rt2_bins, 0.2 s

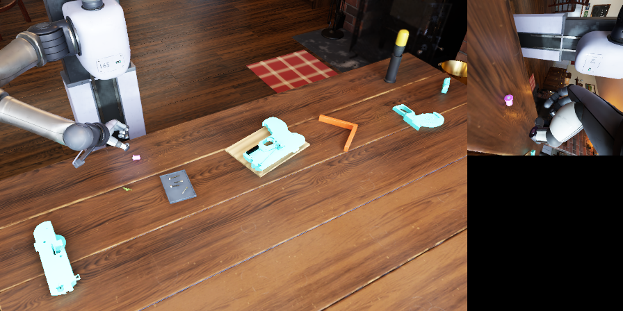R 379 -52 87, 13 69 -71, -96 27 8, 13, tips 14 21 91, 14 58 91, 5 36 62, -9 34 55. Base. Camera 1351 -270 884, -64 38 -67, 51 86 1

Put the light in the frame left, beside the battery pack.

0 126 133 116 128 128 129 212 128 128 128 128 128 128 128 128 128 128 128 128 128 128 128
